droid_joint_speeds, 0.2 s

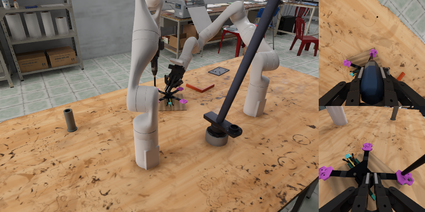R joints -25 68 -58 106 5 30 93, 425 -33 833, -23 73 -64, 95 30 0, 8. L joints 40 35 9 75 -6 70 -68, 494 18 977, -1 -1 -100, 60 -80 0, 34. Camera -542 664 1433, 72 -47 -52, -55 -84 0

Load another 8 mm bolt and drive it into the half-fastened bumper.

[0.00, 0.00, 0.00, 0.00, 0.00, 0.00, 0.00, 0.89, 0.00, 0.02, 0.00, 0.04, 0.00, -0.06, 0.00, 0.72]
